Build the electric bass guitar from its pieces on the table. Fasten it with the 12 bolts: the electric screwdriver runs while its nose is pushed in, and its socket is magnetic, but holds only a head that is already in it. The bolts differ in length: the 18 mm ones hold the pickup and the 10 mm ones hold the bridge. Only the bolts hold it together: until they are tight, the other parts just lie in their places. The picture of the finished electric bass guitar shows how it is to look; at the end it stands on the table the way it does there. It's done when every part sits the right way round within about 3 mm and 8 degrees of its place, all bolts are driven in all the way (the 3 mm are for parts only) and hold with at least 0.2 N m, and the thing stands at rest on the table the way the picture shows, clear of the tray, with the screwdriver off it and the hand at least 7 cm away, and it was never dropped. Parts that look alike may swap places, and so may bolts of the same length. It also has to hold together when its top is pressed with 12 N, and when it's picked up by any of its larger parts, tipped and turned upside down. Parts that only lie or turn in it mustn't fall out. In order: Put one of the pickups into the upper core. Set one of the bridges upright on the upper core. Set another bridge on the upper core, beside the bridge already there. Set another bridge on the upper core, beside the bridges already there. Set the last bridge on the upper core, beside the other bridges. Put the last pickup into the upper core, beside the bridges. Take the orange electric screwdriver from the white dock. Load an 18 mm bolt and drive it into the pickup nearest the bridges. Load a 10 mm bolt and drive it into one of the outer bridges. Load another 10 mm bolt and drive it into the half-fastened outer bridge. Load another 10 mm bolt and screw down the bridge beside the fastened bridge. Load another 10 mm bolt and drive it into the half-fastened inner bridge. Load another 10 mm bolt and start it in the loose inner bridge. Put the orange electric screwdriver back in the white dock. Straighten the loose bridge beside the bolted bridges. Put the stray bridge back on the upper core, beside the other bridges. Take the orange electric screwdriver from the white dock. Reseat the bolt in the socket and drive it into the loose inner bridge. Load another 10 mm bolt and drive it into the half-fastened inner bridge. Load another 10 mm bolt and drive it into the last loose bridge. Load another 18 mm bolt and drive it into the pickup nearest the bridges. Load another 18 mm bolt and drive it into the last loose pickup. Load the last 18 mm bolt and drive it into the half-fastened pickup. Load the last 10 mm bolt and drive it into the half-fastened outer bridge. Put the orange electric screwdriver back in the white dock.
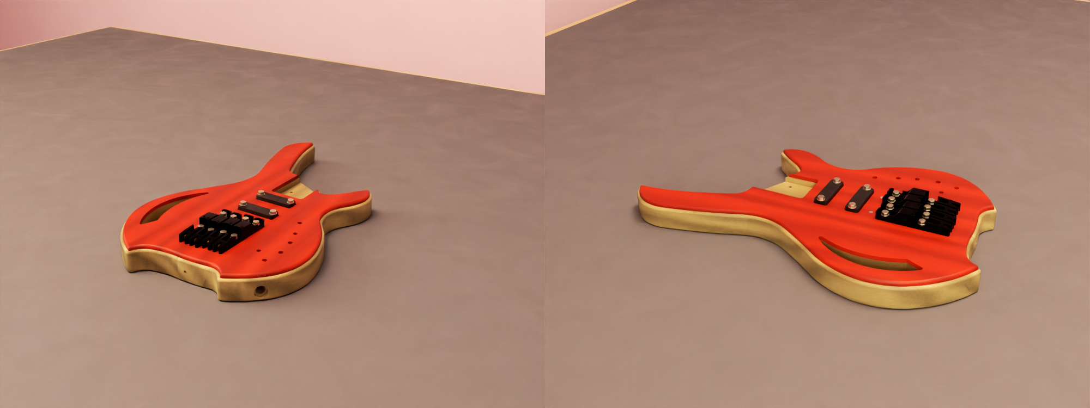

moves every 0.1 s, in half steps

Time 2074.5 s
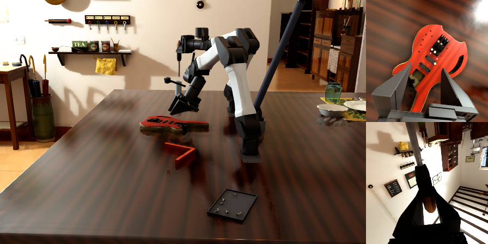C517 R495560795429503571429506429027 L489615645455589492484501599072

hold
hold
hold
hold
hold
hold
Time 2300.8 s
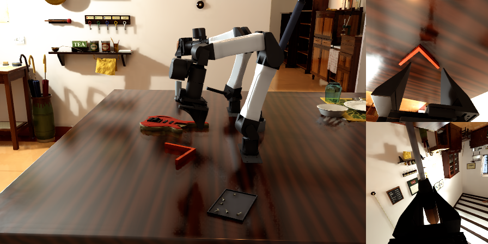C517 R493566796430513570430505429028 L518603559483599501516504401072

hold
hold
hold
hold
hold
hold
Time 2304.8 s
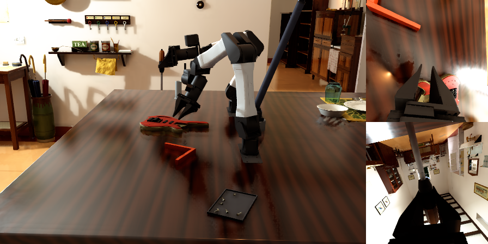C517 R470573715401514491510504401028 L496611610455585473417471547024

R472470344499452519500 L458502631439612511500
R474472341499452519500 L464500629438606513500
R477476340499450519500 L474500625441598515500
R481480338499450519500 L482500604449580514500
R485480339497450518500 L489504575462560510500
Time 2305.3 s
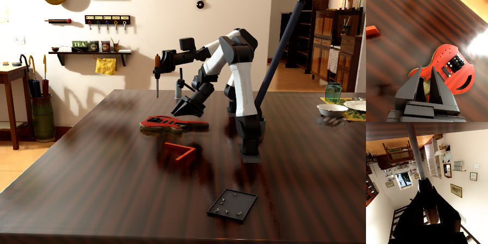C517 R467577686409515461539503408028 L493614631437575480462493592024

R488478338496450519500 L491502548
R490476342495450518500
R491478355495454518500
R493478376493462517500 L495498507495506504500
R495488409494472515500
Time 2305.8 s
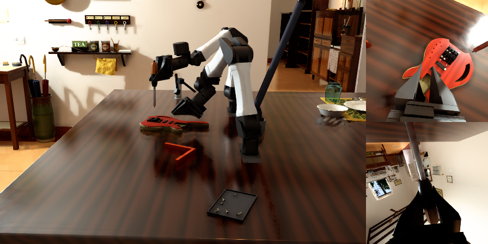C517 R466580658424514437564503423028 L492614637432572483476501597024

R495498443495484514500
R494504469496492512500
R493502485
R493498493
R492490494
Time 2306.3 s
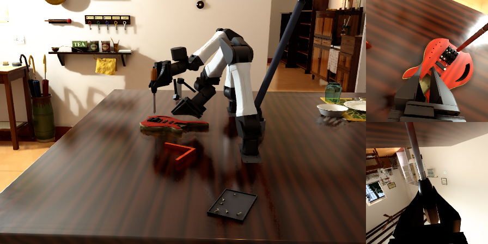C517 R467587651428516432569503428028 L492614637432571483477502597024

hold
R489474495
R491470496
hold
hold
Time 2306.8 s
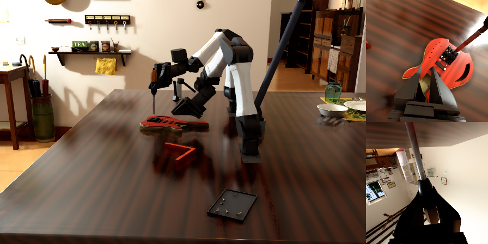C517 R467588651428515432569503428028 L492614637432571483477502597024

hold
hold
hold
hold
hold
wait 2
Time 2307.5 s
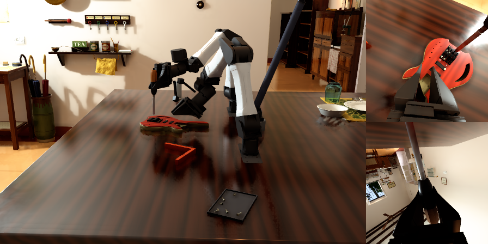C517 R467588651428515432569503428028 L492614637432571483477502597024

hold
hold
hold
hold
hold
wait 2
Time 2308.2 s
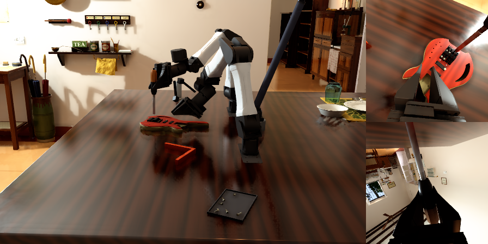C517 R467588651428515432569503428028 L492614637432571483477502597024

hold
hold
hold
hold
hold
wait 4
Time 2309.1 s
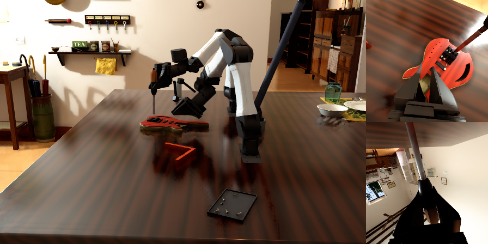C517 R467588651428515432569503428028 L492614637432571483477502597024

hold
hold
hold
hold
hold
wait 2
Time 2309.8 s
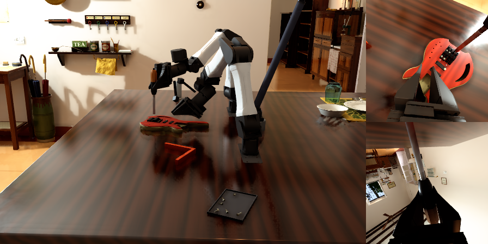C517 R467588651428515432569503428028 L492614637432571483477502597024

hold
hold
hold
hold
hold
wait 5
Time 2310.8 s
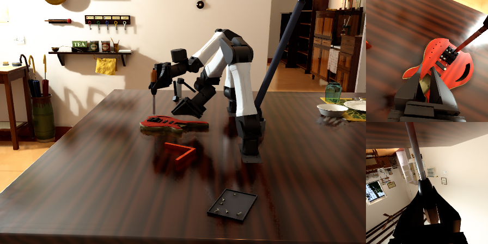C517 R467588651428515432569503428028 L492614637432571483477502597024

hold
hold
hold
hold
hold
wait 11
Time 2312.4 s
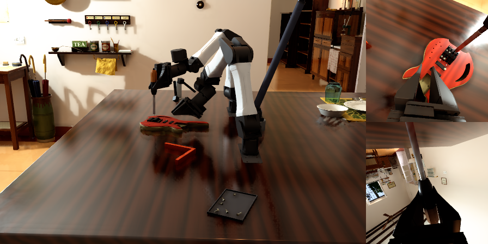C517 R467588651428515432569503428028 L492614637432571483477502597024

hold
hold
hold
hold
hold
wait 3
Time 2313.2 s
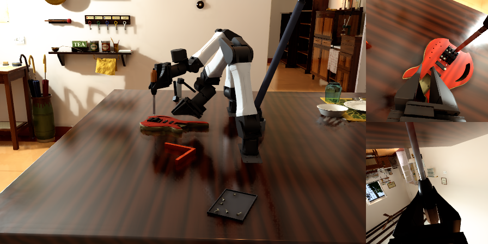C517 R467588651428515432569503428028 L492614637432571483477502597024

hold
hold
hold
hold
hold
hold
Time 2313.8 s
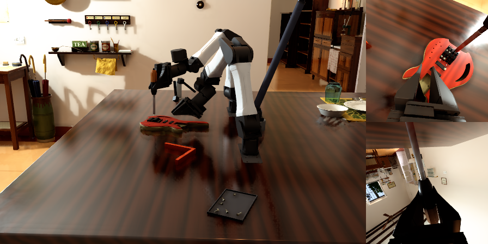C517 R467588651428515432569503428028 L492614637432571483477502597024

hold
hold
hold
hold
hold
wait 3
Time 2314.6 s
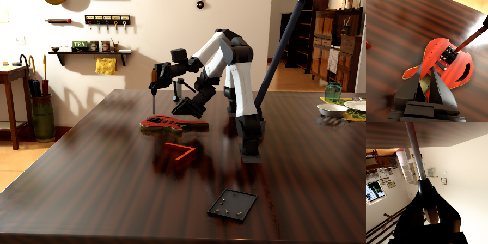C517 R467588651428515432569503428028 L492614637432571483477502597024

hold
hold
hold
hold
hold
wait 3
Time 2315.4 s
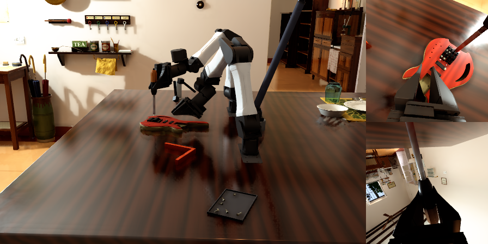C517 R467588651428515432569503428028 L492614637432571483477502597024

hold
hold
hold
hold
hold
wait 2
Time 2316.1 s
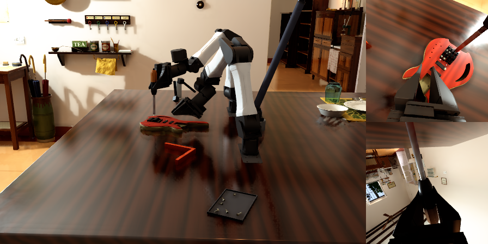C517 R467588651428515432569503428028 L492614637432571483477502597024

hold
hold
hold
hold
hold
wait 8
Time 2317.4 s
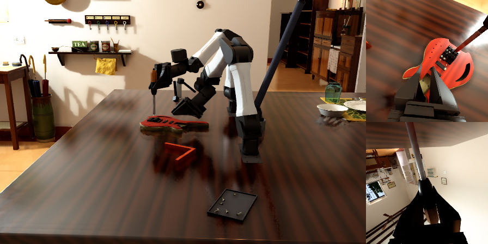C517 R467588651428515432569503428027 L492614637432571483477502597024

hold
hold
hold
hold
hold
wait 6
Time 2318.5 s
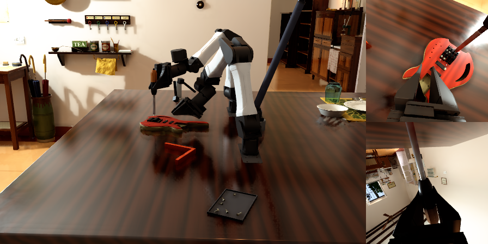C517 R467588651428515432569503428027 L492614637432571483477502597024

hold
hold
hold
hold
hold
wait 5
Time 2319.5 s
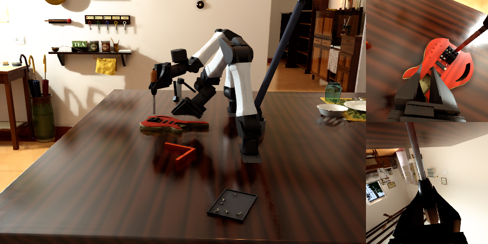C517 R467588651428515432569503428027 L492614637432571483477502597024

hold
hold
hold
hold
hold
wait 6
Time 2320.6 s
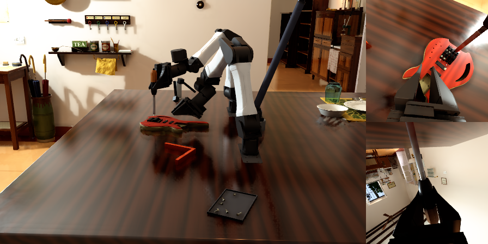C517 R467588651428515432569503428027 L492614637432571483477502597024

hold
hold
hold
hold
hold
hold
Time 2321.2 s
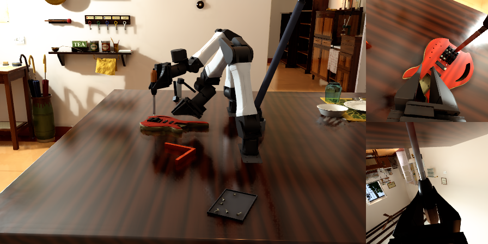C517 R467588651428515432569503428027 L492614637432571483477502597024

hold
hold
hold
hold
hold
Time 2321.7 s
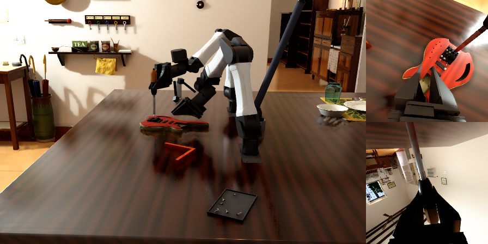C517 R467588651428515432569503428027 L492614637432571483477502597024

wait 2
L501496496501500498500
L508494478502498490500
L517484458509494477500
L530470436513490463500
L541460416521484449500
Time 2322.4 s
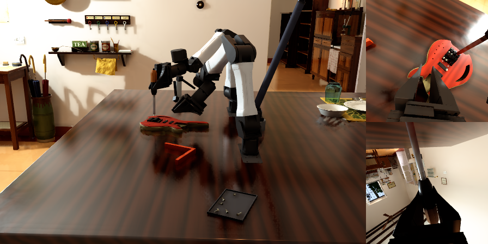C517 R467588651428515432569503428027 L493609632438577485474498597024

L553456406527480436500
L553464410532476422500
L540478435533472411500
L516502467533470406500
L486526500531470410500
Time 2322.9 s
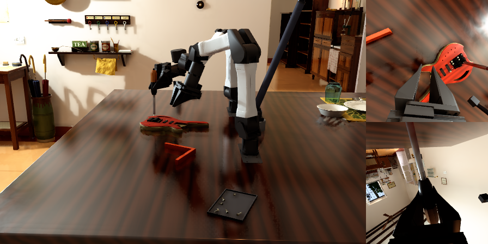C517 R467588651428515432569503428027 L492601619473596495454491589024

L467544516526474423500
L460546519519482445500
L471536514511488464500
L488522506
hold
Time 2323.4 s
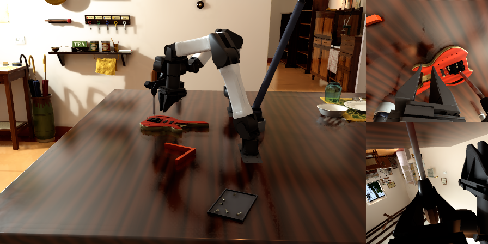C517 R467588651428515432569503428027 L483607622499600504442496581024

hold
hold
L506502499501502496500
hold
hold
hold
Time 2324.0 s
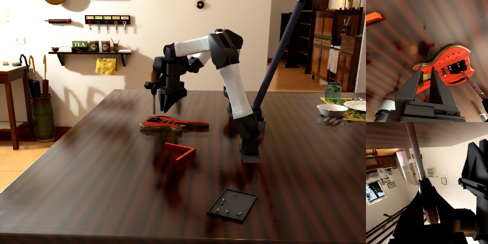C517 R467588651428515432569503428027 L484607622501600504442498581024

hold
hold
hold
hold
hold
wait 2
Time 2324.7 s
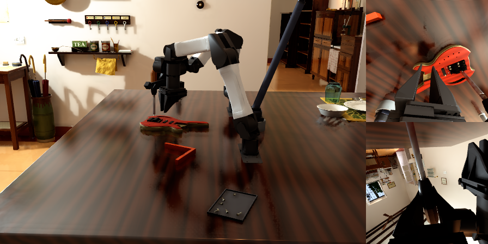C517 R467588651428515432569503428027 L484607622501600504442498581024

hold
hold
hold
hold
hold
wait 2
